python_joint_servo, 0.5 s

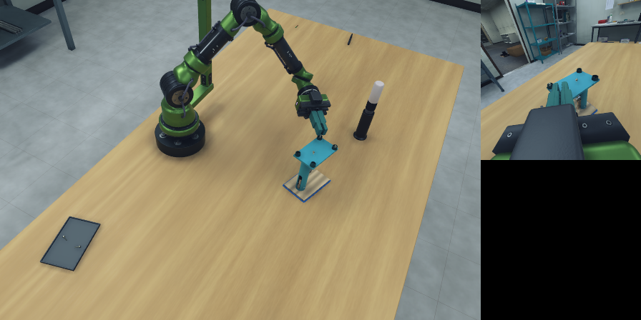R joints -51 38 -11 107 -106 95 112, 441 116 932, 63 -76 -16, -76 -64 6, 6. Camera 613 -773 1724, -30 61 -74, 87 48 4
arm.servo_j([-0.895, 0.668, -0.186, 1.869, -1.853, 1.653, 1.957])
arm.gripper.move(0.006)

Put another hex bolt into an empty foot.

arm.servo_j([-0.900, 0.669, -0.187, 1.883, -1.868, 1.659, 2.013])
arm.gripper.move(0.000)
